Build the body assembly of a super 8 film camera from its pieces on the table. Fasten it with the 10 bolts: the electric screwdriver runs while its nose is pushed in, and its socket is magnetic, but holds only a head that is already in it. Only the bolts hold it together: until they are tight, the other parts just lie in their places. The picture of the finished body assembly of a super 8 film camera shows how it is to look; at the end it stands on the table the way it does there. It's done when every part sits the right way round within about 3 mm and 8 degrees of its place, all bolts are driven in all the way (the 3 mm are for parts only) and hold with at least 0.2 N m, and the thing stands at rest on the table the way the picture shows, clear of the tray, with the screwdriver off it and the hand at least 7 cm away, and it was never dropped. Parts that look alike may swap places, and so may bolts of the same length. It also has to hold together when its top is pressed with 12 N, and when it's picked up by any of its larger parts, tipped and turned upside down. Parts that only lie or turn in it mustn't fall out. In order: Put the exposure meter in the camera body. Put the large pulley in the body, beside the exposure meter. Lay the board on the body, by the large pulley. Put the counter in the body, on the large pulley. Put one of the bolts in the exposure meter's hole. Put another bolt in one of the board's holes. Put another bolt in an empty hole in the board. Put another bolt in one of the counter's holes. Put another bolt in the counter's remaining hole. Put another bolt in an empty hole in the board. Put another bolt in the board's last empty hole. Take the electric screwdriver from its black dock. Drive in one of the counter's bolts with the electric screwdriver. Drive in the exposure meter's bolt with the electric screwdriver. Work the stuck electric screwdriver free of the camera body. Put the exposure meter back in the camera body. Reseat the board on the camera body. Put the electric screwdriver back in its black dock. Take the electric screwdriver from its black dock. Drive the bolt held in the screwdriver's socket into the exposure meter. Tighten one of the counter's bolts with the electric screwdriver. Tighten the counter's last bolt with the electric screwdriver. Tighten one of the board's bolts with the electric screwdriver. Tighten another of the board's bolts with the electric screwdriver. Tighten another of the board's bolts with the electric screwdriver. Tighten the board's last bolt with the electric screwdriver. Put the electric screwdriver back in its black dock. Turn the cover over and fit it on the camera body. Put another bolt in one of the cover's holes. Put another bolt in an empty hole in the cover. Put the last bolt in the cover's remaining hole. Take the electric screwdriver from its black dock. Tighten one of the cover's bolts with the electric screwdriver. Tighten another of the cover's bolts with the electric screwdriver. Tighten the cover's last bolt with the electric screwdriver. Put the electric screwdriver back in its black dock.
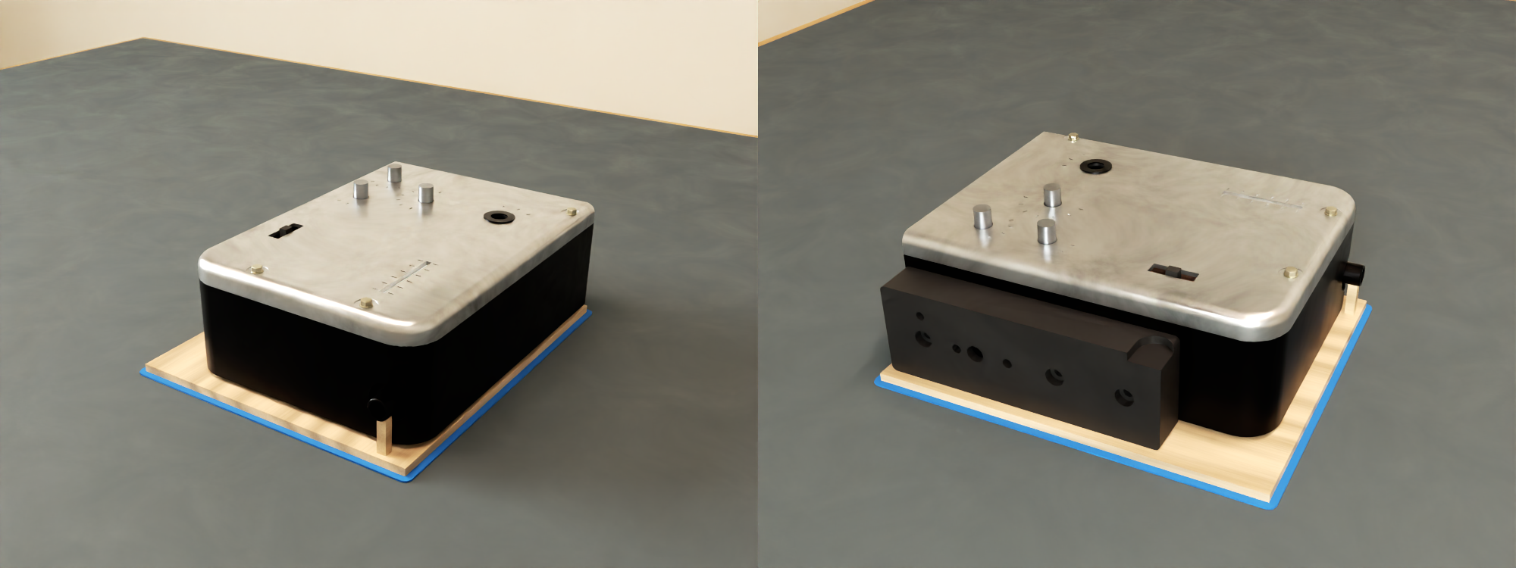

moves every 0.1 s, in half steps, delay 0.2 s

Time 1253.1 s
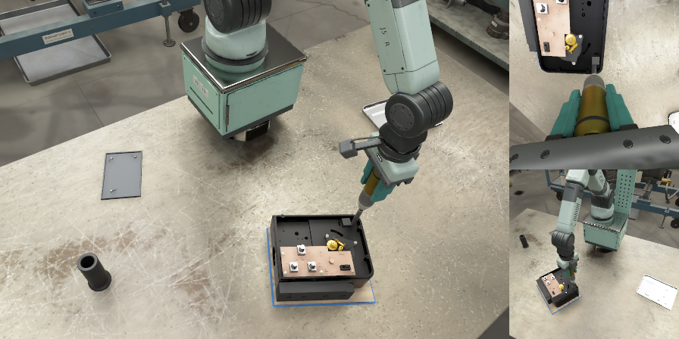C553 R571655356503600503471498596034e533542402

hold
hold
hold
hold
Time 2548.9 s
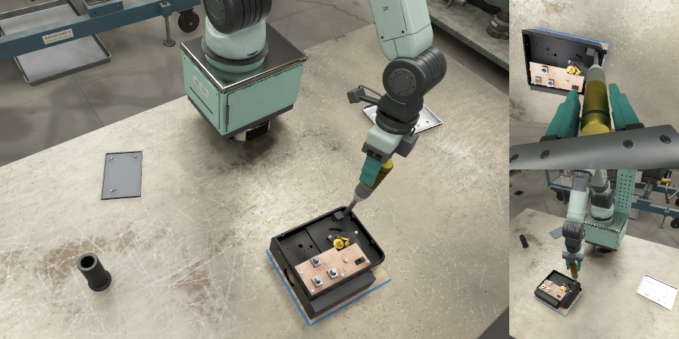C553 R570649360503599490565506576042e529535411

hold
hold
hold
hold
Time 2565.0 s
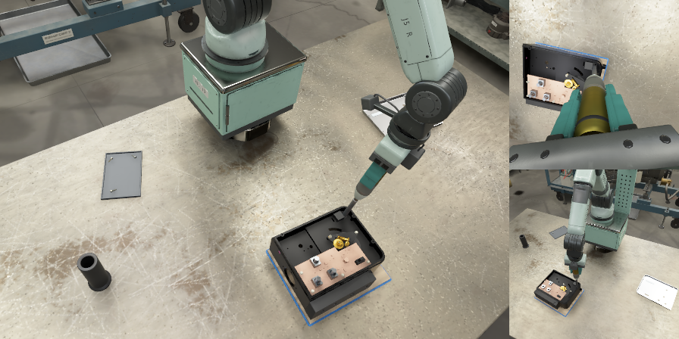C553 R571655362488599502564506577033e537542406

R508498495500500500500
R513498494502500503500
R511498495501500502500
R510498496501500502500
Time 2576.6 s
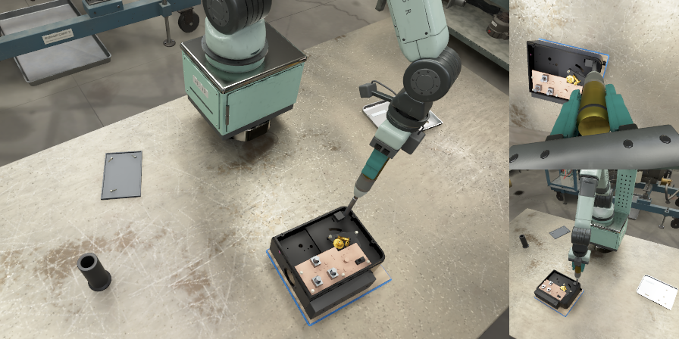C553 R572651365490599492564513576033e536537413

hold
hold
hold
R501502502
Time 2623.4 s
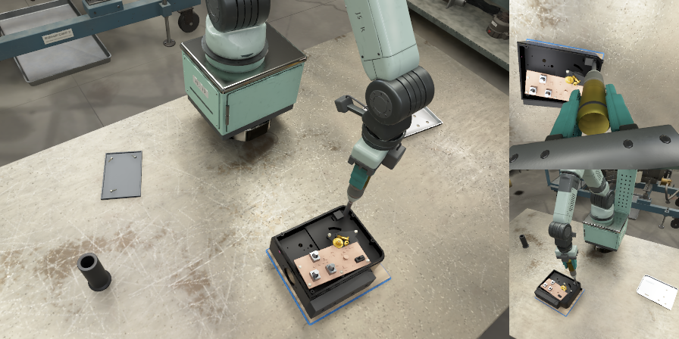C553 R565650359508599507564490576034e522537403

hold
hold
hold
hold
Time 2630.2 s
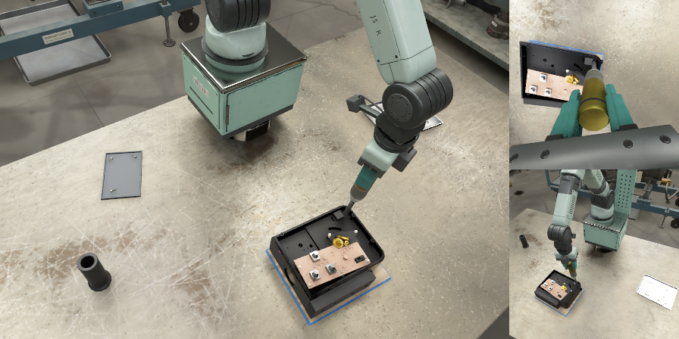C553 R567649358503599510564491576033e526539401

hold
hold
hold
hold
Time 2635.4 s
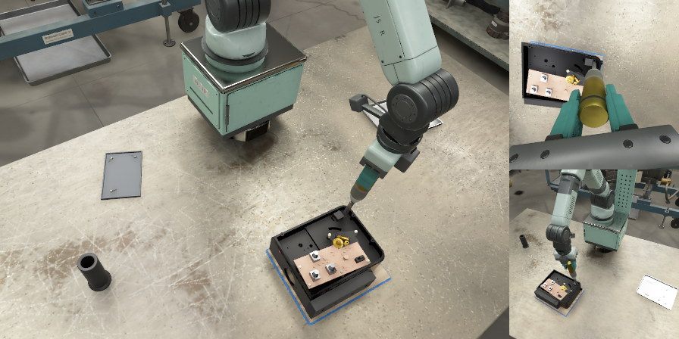C553 R567648357501599512564490576034e527540401

hold
R501498502499500498500
R498498504496500498500
R497498507495500496500
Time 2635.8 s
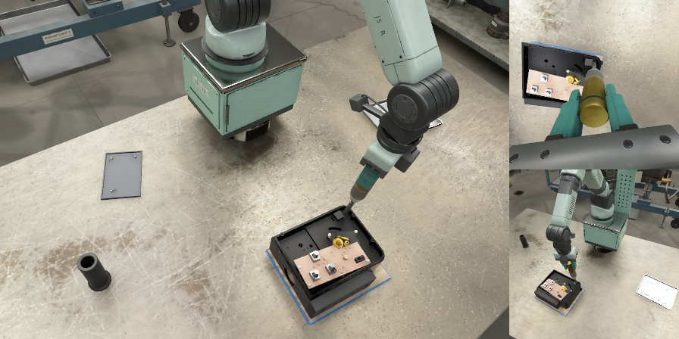C553 R567648357501599512564490576034e527540401

R495498508494500494500
R496496505
hold
hold
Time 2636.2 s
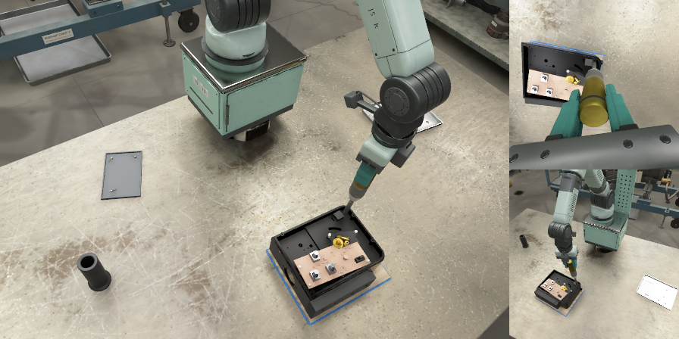C553 R566647359503600508564492576033e525538404

R503498501
hold
hold
hold
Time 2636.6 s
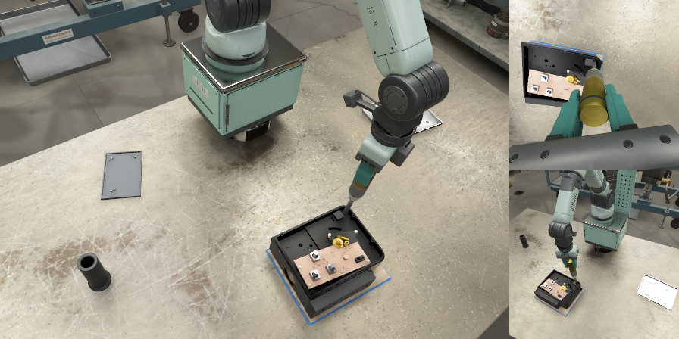C553 R566647359503600508564492576034e525537404

R500500500499500498514
R500502500499500498508
hold
R500500500
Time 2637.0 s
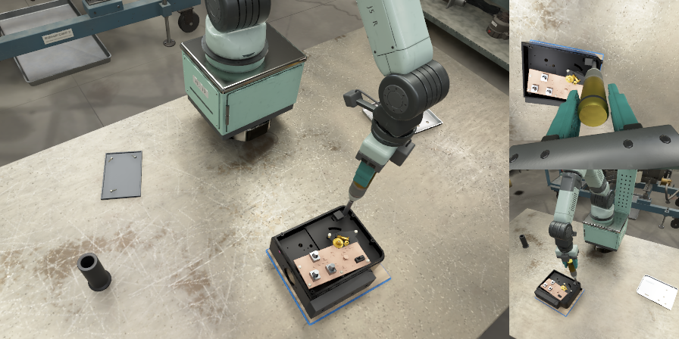C553 R566647359504600508564492576048e525537404

hold
hold
hold
hold
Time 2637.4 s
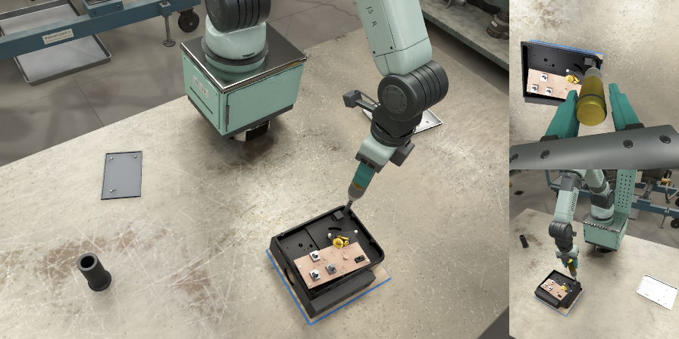C553 R566647359504600508564491576042e525537404

hold
hold
hold
hold
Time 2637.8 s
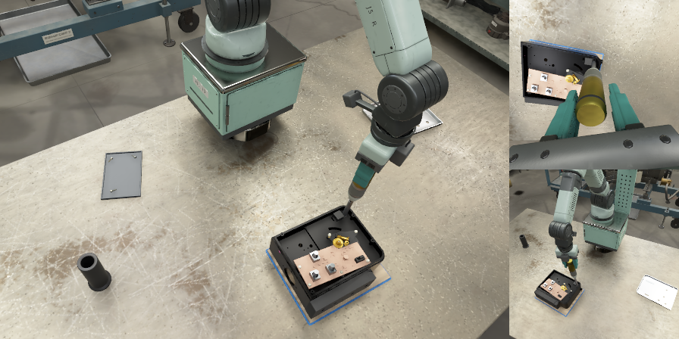C553 R566647359504600508564491576042e525537404

hold
hold
hold
hold
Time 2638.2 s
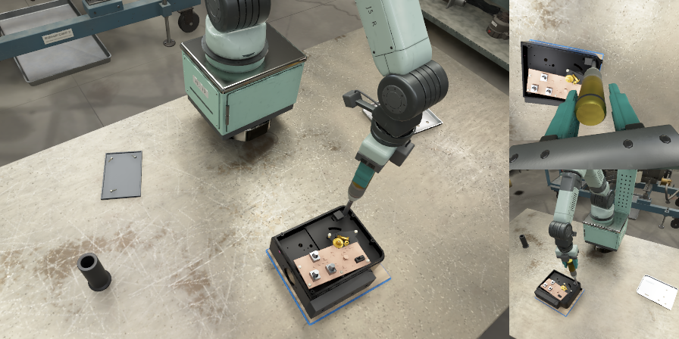C553 R566647359504600508564491576042e525537404

hold
hold
hold
hold
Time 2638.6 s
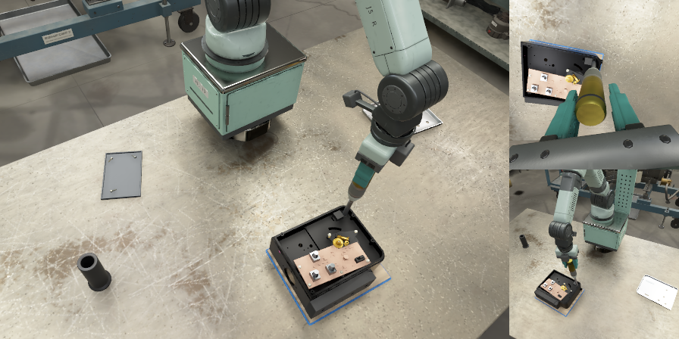C553 R566647359504600508564491576042e525537404

hold
hold
hold
hold
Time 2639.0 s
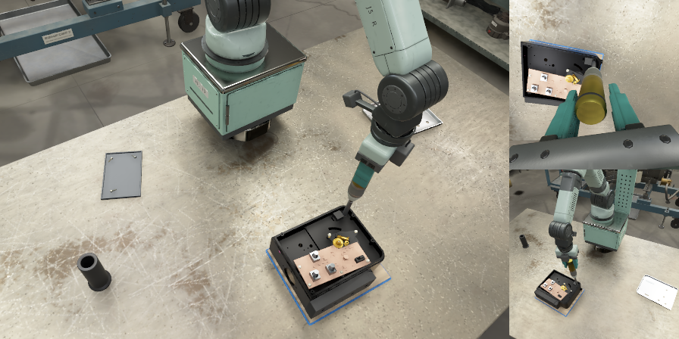C553 R566647359504600508564491576042e525537404

hold
hold
hold
hold
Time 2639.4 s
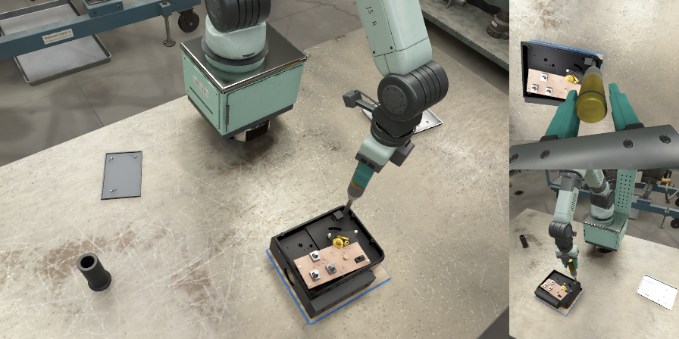C553 R566647359504600508564491576042e525537404

hold
hold
hold
hold
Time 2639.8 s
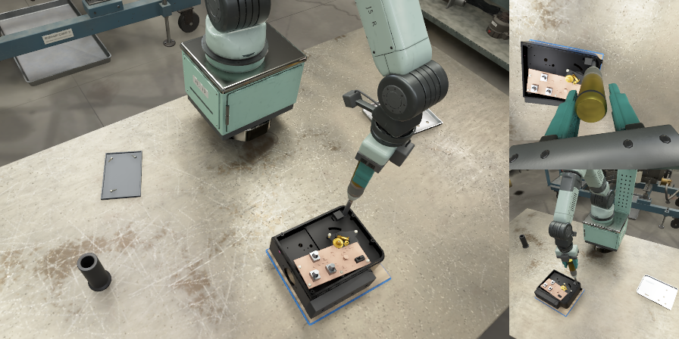C553 R566647359504600508564491576042e525537404

hold
hold
hold
hold
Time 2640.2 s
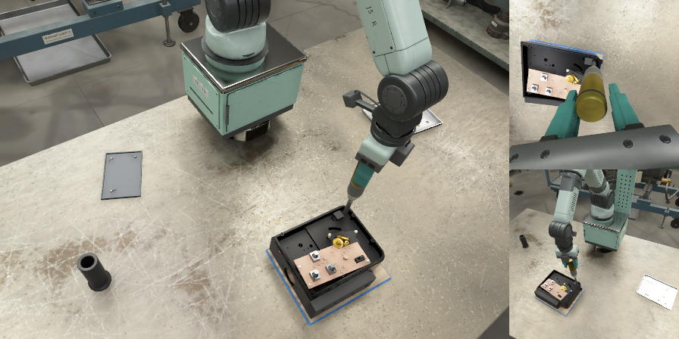C553 R566647359504600508564491576042e525537404

hold
hold
hold
hold
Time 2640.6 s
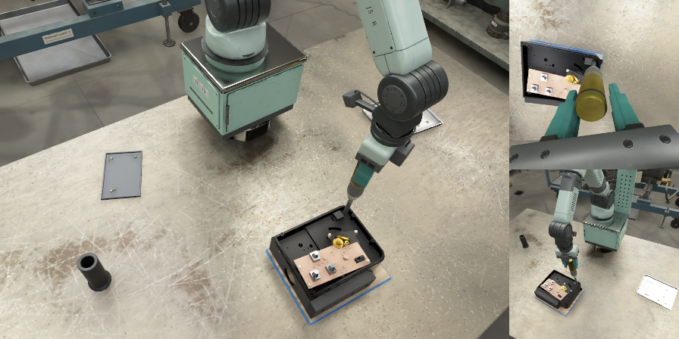C553 R566647359504600508564491576042e525537404

hold
hold
hold
hold
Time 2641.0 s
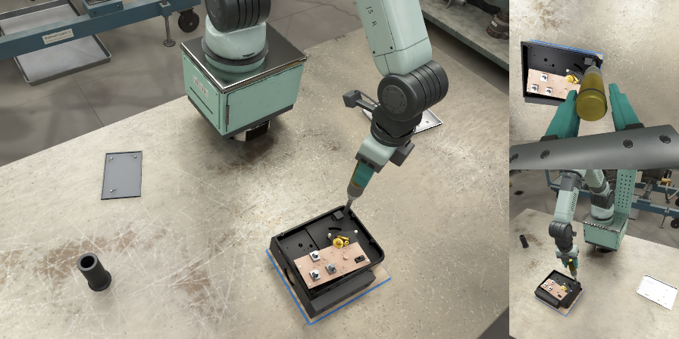C553 R566647359504600508564491576042e525537404

hold
hold
hold
hold
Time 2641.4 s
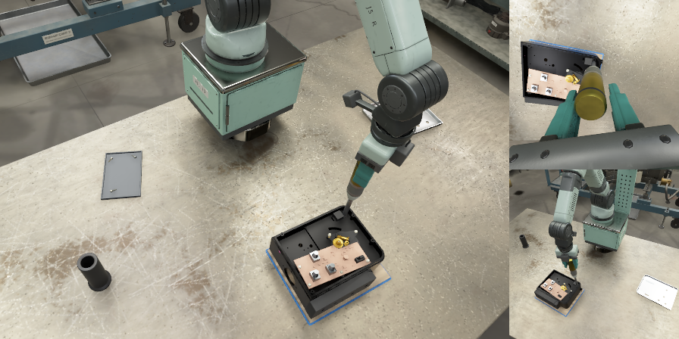C553 R566647359504600508564491576042e525537404

hold
hold
hold
hold
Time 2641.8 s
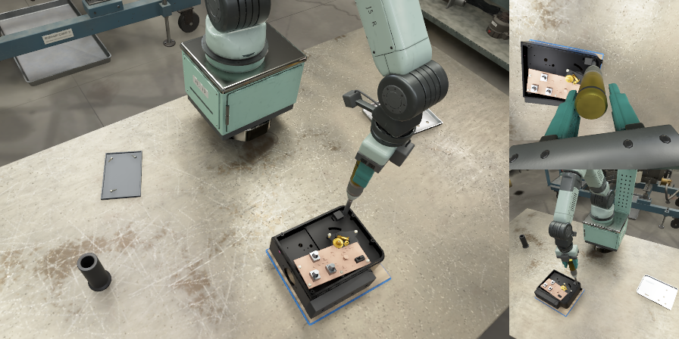C553 R566647359504600508564491576042e525537404

hold
hold
hold
hold
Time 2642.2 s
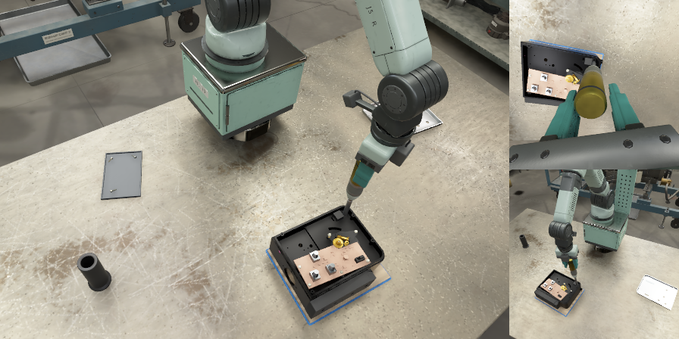C553 R566647359504600508564491576042e525537404

hold
hold
hold
hold
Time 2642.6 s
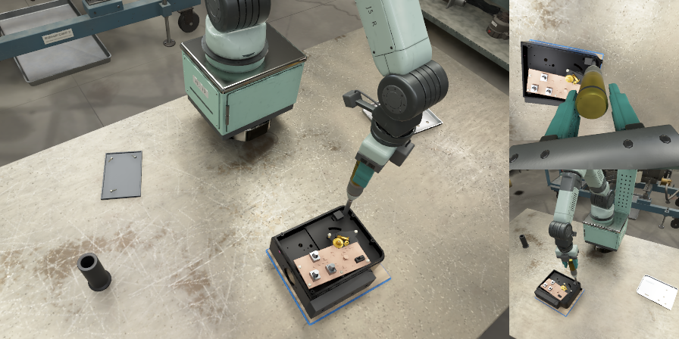C553 R566647359504600508564491576042e525537404

hold
hold
hold
hold
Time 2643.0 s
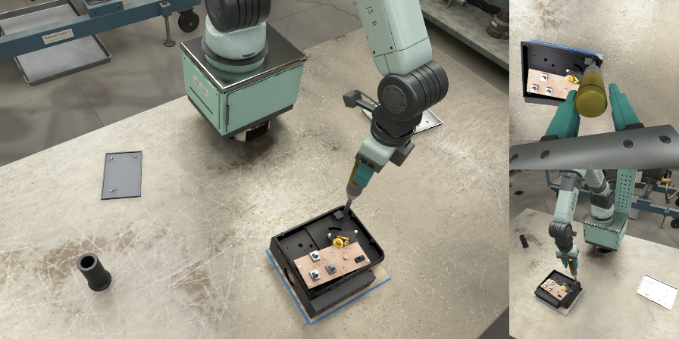C553 R566647359504600508564491576042e525537404

hold
hold
hold
hold
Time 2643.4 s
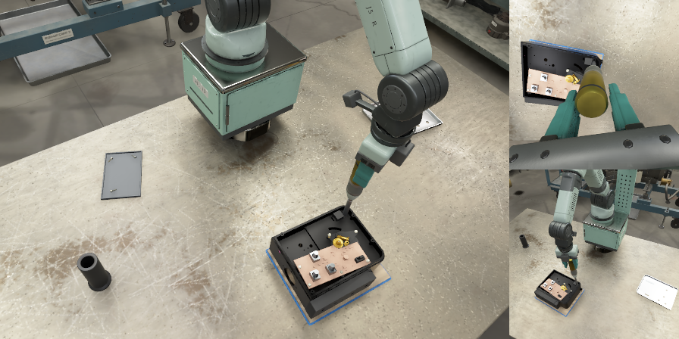C553 R566647359504600508564491576042e525537404

hold
hold
hold
hold
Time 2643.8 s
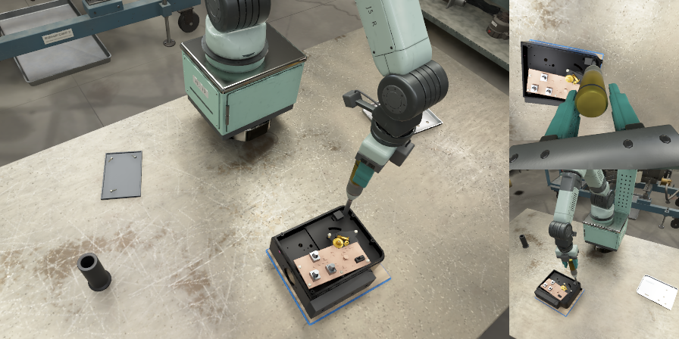C553 R566647359504600508564491576042e525537404

hold
hold
hold
hold
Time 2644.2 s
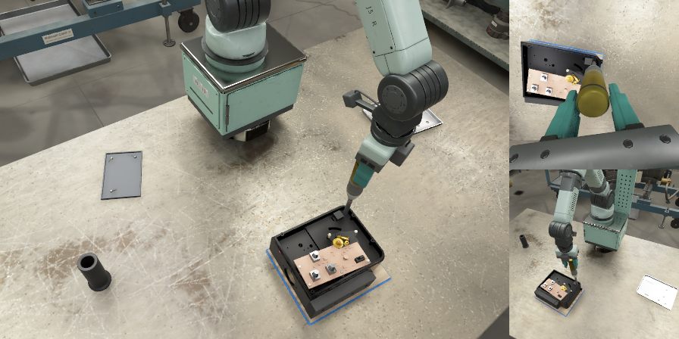C553 R566647359504600508564491576042e525537404

hold
hold
hold
hold
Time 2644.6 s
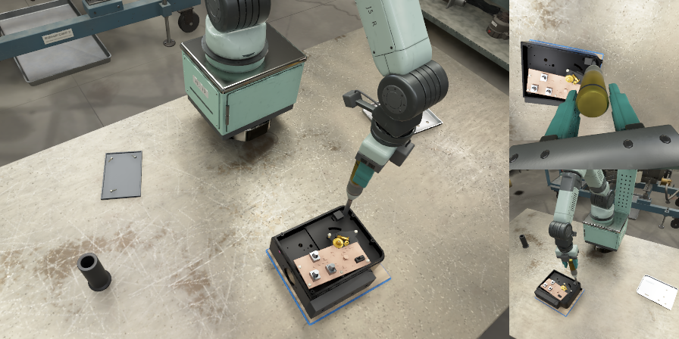C553 R566647359504600508564491576042e525537404

hold
hold
hold
hold
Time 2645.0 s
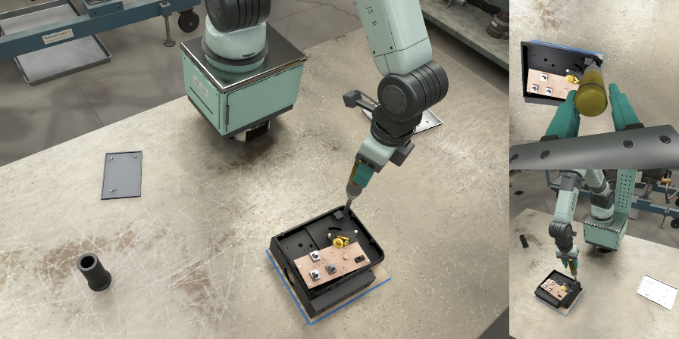C553 R566647359504600508564491576042e525537404

hold
hold
hold
hold
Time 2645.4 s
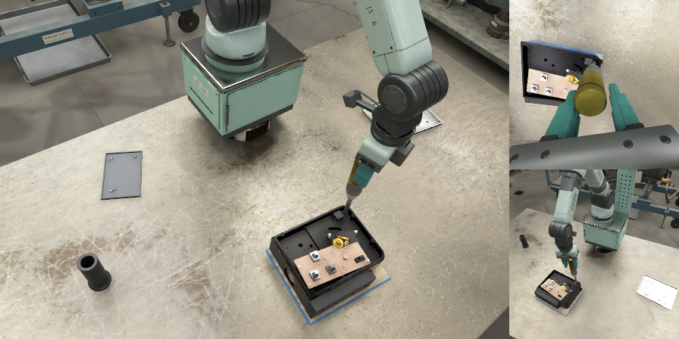C553 R566647359504600508564491576042e525537404

hold
hold
hold
hold
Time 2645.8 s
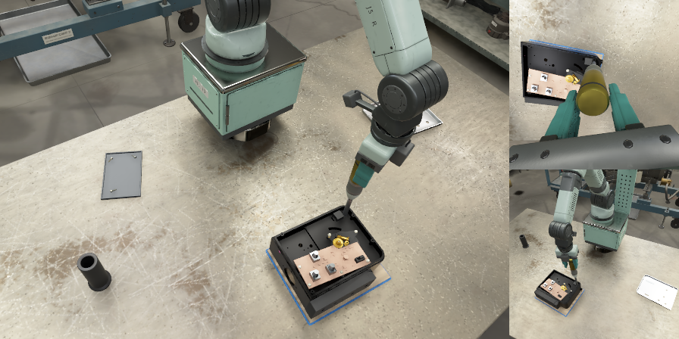C553 R566647359504600508564491576042e525537404

hold
hold
hold
hold
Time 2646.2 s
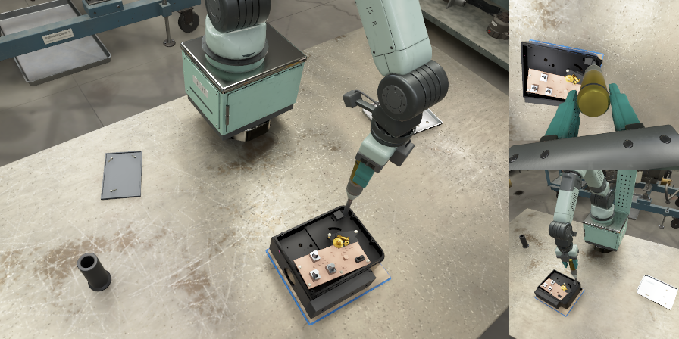C553 R566647359504600508564491576042e525537404

hold
hold
hold
hold
